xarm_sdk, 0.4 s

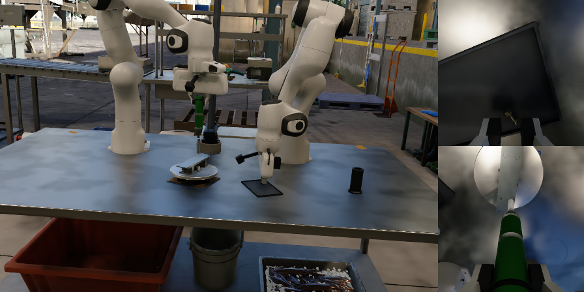R 352 -17 1046, -2 0 -100, -26 -96 1, 30. L 401 231 786, 0 -3 -100, -100 -4 0, 17. Camera 1883 149 1309, -96 -6 -27, -7 100 4
right.set_servo_cartesian([351.5, -16.8, 1046.1, 179.7, 0.8, -15.3])
right.set_gripper_position(315)
left.set_servo_cartesian([400.7, 231.1, 786.2, -179.9, -1.7, -87.8])
left.set_gripper_position(180)

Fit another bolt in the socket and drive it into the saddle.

right.set_servo_cartesian([351.6, -16.7, 1047.0, 179.7, 0.8, -15.3])
right.set_gripper_position(3)
left.set_servo_cartesian([400.7, 230.6, 783.3, -179.9, -1.7, -87.8])
